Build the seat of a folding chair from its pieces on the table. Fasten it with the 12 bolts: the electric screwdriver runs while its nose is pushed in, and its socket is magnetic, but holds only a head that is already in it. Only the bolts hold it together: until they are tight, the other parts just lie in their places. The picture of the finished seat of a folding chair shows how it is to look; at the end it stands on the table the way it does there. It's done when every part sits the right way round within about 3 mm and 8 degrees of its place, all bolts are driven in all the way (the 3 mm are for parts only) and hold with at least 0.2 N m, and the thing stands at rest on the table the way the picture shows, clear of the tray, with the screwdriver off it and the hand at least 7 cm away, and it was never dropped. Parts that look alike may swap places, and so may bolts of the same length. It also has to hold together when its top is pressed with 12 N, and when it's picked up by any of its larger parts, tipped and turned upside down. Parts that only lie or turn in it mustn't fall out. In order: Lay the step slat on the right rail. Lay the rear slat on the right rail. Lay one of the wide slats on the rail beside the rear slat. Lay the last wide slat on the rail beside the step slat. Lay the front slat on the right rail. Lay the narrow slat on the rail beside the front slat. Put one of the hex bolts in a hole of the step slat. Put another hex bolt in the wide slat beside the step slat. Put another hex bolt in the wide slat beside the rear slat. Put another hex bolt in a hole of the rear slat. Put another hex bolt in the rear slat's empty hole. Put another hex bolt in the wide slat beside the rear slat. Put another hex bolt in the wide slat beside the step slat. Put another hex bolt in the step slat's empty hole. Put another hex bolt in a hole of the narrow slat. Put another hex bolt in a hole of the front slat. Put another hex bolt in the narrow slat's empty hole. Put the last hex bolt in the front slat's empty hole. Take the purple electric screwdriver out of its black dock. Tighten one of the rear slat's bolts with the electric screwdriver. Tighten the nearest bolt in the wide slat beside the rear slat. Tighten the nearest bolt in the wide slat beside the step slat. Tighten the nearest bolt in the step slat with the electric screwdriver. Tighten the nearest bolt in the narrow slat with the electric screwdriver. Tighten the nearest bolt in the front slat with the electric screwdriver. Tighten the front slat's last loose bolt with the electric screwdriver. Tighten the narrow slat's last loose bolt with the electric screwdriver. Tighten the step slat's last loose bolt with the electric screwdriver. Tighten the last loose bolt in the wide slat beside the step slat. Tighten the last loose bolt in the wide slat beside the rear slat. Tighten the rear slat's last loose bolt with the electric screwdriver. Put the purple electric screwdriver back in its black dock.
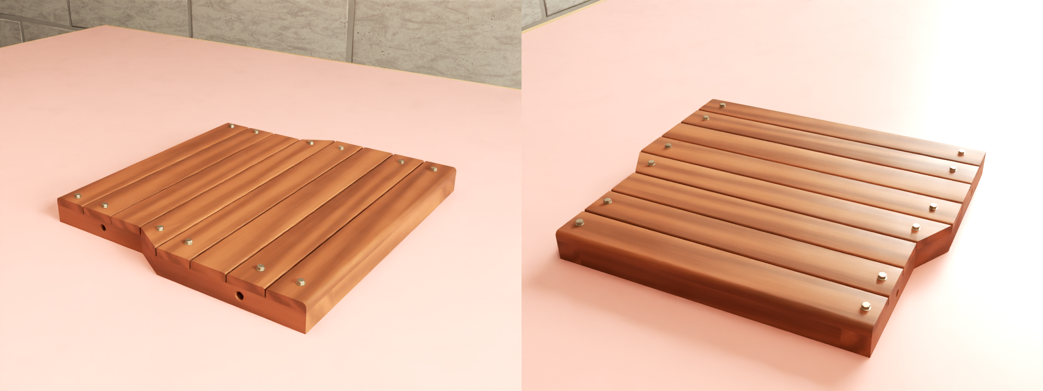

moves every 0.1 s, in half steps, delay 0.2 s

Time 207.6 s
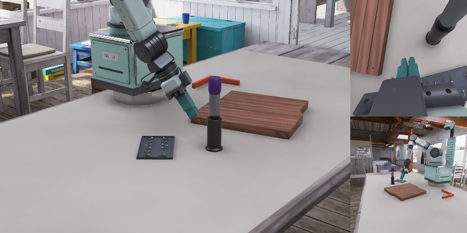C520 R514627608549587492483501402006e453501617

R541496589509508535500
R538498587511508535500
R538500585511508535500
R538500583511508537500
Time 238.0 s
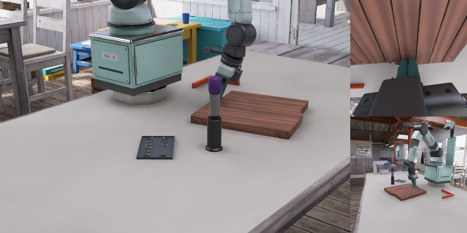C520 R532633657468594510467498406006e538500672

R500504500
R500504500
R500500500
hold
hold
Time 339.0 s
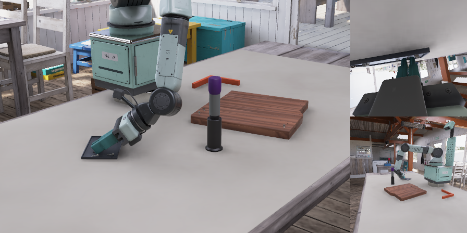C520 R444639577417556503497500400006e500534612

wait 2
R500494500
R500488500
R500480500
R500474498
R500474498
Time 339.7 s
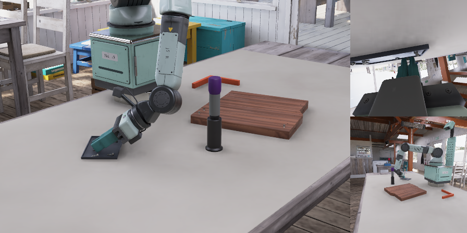C520 R444637577417556502497500400006e500532612

R500480500
R498490502
hold
hold
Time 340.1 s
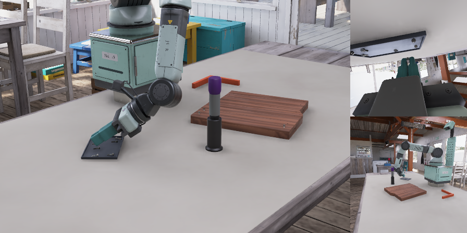C520 R444633577417556502497500400006e500528613

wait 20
R502496500
R504490502500500498500
R517478509500502494500
R531466516499504490500
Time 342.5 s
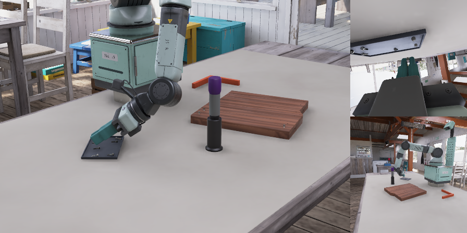C520 R444632577417556502497500400006e500528613

R550452524499506486500
R563442536499508482500
R575438543498510478500
R582440546498512474500
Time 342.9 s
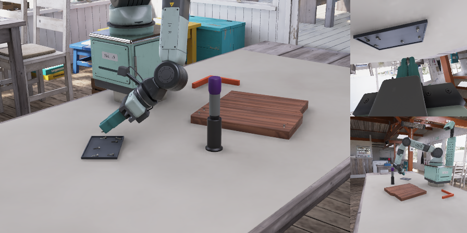C520 R452624581422563504494499400006e500518616

R588446546496512472500
R589454544496514472500
R593460543496514470500
R595468541494514468500
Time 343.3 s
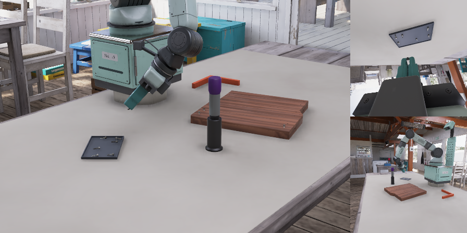C520 R469612591436576508486499401006e498499626

R595478537494514468500
R603482535492516467500
R606488528489516465500
R608494522490516467500
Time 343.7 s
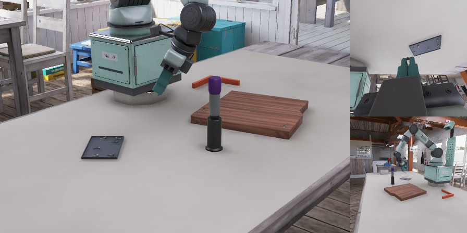C520 R490606599456589509476498403006e495487634

R614498520490514467500
R616502518488514467500
R613508514486514469500
R609514508486514471500
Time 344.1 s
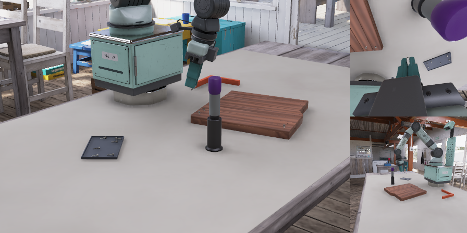C520 R513604605479598505465498406006e495482639

R611522506488514473500
R607528504488512475500
R607532504486510477500
R605536506486510479500
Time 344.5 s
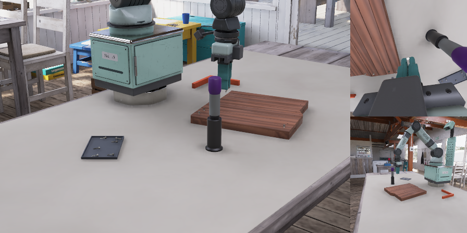C520 R536608607499600497455497411006e500483641

R603542509489510481500
R603548511489510481500
R599550511489508483500
R597552511489508483500
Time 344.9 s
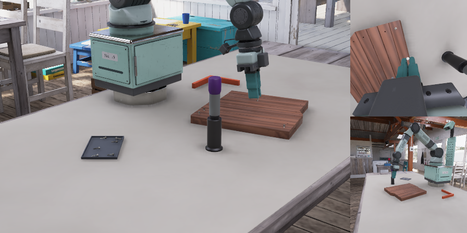C520 R559616608513598488448497415006e512490643

R581550508489508487500
R560544504491506489500
R540534499493504492500
R520526499
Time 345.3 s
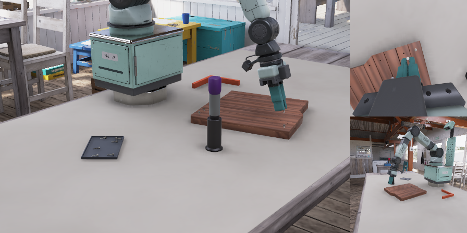C520 R577626611523595480443497418006e527501648

R508514499
hold
hold
R500500500
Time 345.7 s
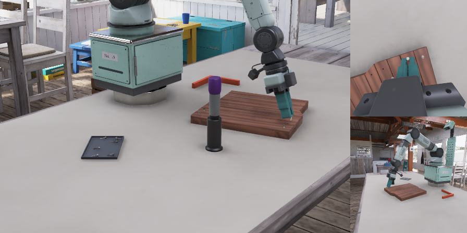C520 R581631611525594478441496419006e532507650

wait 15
R498502500500498500500
R496504502
R494506504500498500500
R494506504500498500500
R492508505500498500500
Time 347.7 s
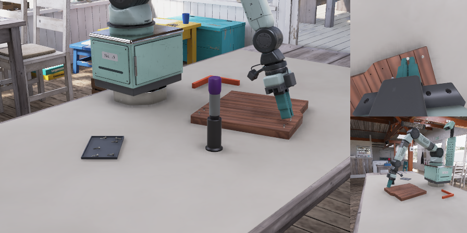C520 R581632611525594478442496418006e532507650

R492508505500498500500
R494506502500498500500
R498504500
hold
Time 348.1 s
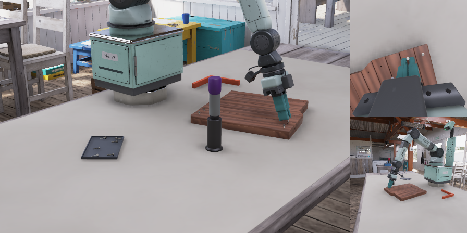C520 R579633612526594478444496418006e532507649

R500502500
R500504500
hold
R500504498
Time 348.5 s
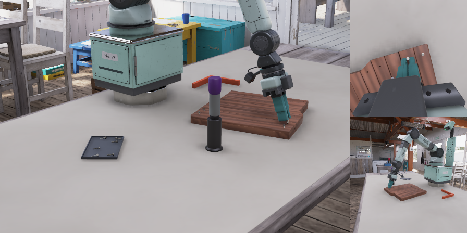C520 R579634612526594478444496417006e532508649

hold
hold
R500502500
R500504500
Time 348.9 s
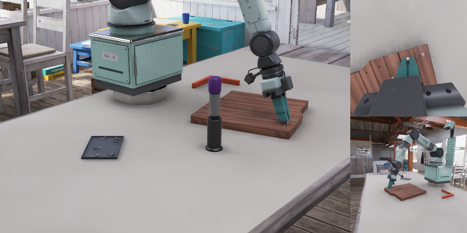C520 R579634612526594478444496417006e532508649

hold
R500502500
R500500500
hold
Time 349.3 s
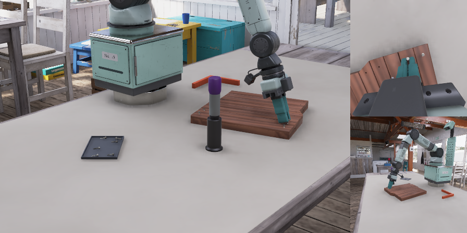C520 R579635612526594478444496417006e532509649

hold
hold
hold
hold
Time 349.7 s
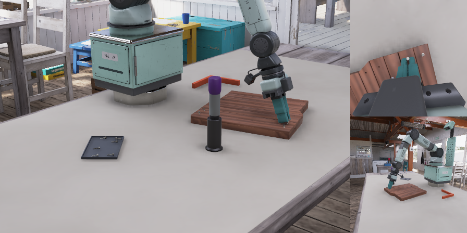C520 R579635612526594478444496417006e532509649

R500500500500500500515
R500500500500500500507
hold
hold
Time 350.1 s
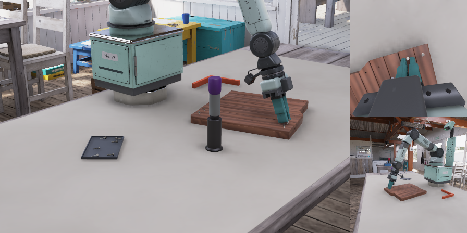C520 R579635612526594478444496417016e532508649

R500498500
R500492500
R502486500
R504478498
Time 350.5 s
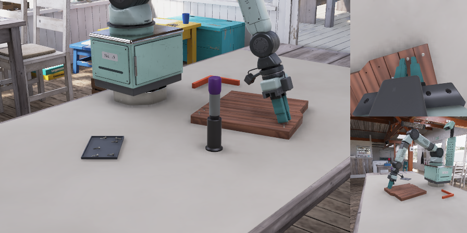C520 R579635612526594478444496417013e532508649

R508472497
R508474495
R506482496
hold
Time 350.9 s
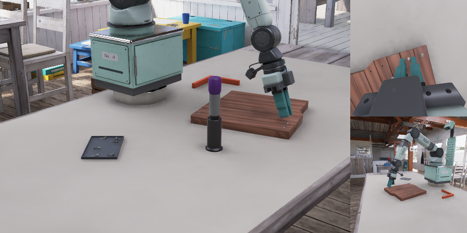C520 R580630611526594478444496417013e531505649

hold
R502500500
hold
hold
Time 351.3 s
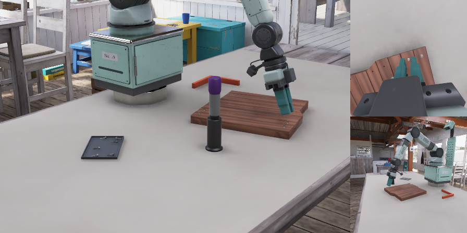C520 R581628611526594478444496417013e530504649

hold
hold
hold
hold
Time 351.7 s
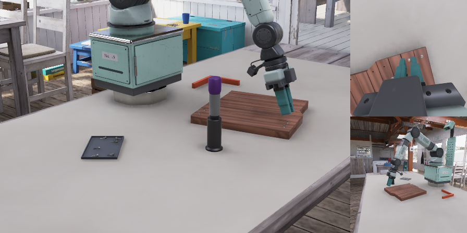C520 R581628611526594478444496417013e530504649

hold
hold
hold
hold
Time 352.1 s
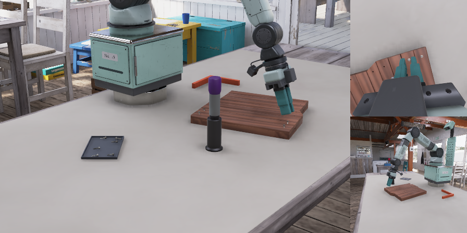C520 R581628611526594478444496417013e530504649

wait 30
R498498500
R492496501
R482494501502498502508
R464490503504496506500
R440488504505494510500
R416490504507492512500
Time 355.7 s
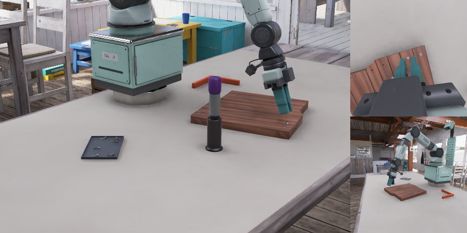C520 R579627611525594479444497417014e529503649

R398492507509492513500
R392494508511492515500
R391496512511490517500
R391498514511490519500
